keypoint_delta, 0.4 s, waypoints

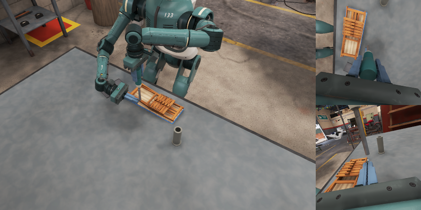R -111 835 739, 90 17 -40, -40 0 -91, 2. L -88 652 723, 1 100 0, -56 1 -83, 34. Base. Camera 1704, 0 76 65, 100 0 0

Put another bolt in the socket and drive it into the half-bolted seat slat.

R505498496498502495501502504 L501500501518499527479499471 B500500500
